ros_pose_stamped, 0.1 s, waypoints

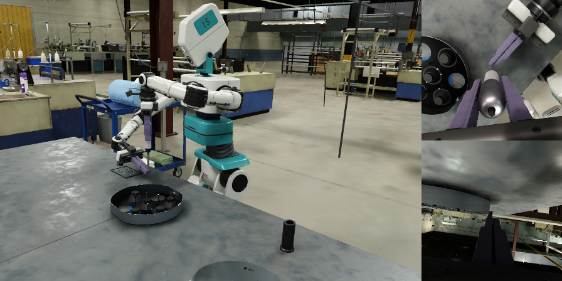R 416 84 834, -27 91 -32, -96 -29 0, 2. L 411 97 1003, 1 -1 -100, -44 -90 0, 36. Base. Camera 931 1531 1409, -49 -83 -27, -86 50 3
right_pose: {position: {x: 0.4162, y: 0.0844, z: 0.8341}, orientation: {x: -0.652, y: 0.486, z: 0.467, w: 0.349}}
right_gripper: {position: 0.0016}
left_pose: {position: {x: 0.4111, y: 0.0969, z: 1.0027}, orientation: {x: 0.974, y: -0.228, z: 0.007, w: 0.002}}
left_gripper: {position: 0.0356}
base: {forward: 0.0000, left: 0.0000, turn_left: 0.000}

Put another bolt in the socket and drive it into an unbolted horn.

right_pose: {position: {x: 0.4153, y: 0.0844, z: 0.8346}, orientation: {x: -0.654, y: 0.487, z: 0.465, w: 0.345}}
right_gripper: {position: 0.0000}
left_pose: {position: {x: 0.4097, y: 0.0958, z: 1.0027}, orientation: {x: 0.878, y: -0.479, z: 0.005, w: 0.000}}
left_gripper: {position: 0.0004}
base: {forward: -0.0001, left: 0.0001, turn_left: 0.000}
